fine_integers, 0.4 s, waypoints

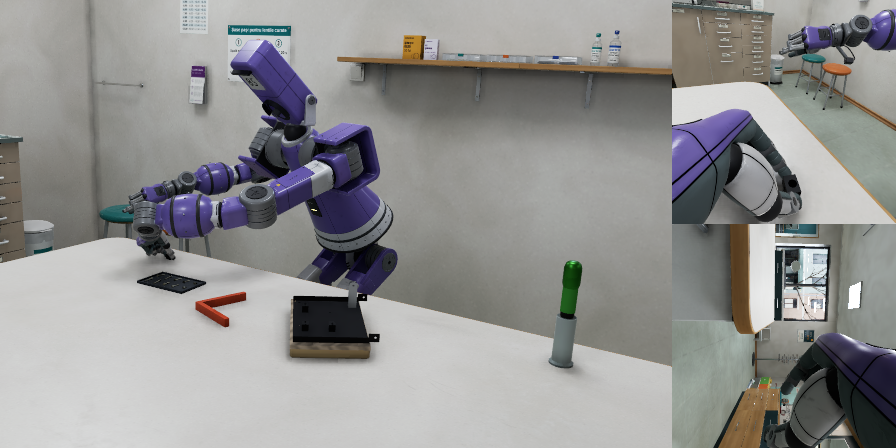R 428 -513 816, 72 -49 -49, 67 69 28, 23, tips 15 20 124, 15 73 126, 6 43 74, -10 41 66. L 502 -92 775, -61 -8 -79, -12 99 0, 9, tips 15 -28 125, 16 -61 127, 7 -44 74, -10 -41 66. Base. Camera 1368 1619 1324, -64 -73 -23, -76 65 4
42814,-51250,81560,9417,18685,-1614,2271,1512,2036,12414,1504,7310,12560,584,4305,7385,-981,4053,6590,50212,-9198,77493,1537,-24780,523,900,1529,-2821,12481,1582,-6067,12671,662,-4377,7422,-993,-4052,6611,0,0,0

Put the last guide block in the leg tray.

42816,-51250,81562,9415,18685,-1612,2272,1530,2067,12411,1560,7253,12556,575,4306,7394,-979,4053,6599,50207,-9187,77479,1538,-24780,517,0,1678,-4676,11939,1788,-4424,11946,664,-4387,6972,-992,-4056,6157,0,0,0
